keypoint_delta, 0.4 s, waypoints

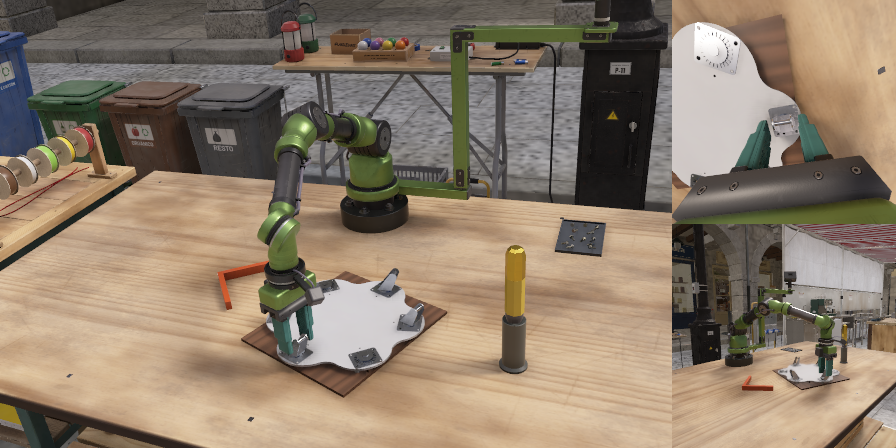R -145 731 1001, 0 100 0, -69 0 -73, 40. Camera 783, -5 45 89, 100 10 0

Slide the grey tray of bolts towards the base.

R525451503489498515485498507
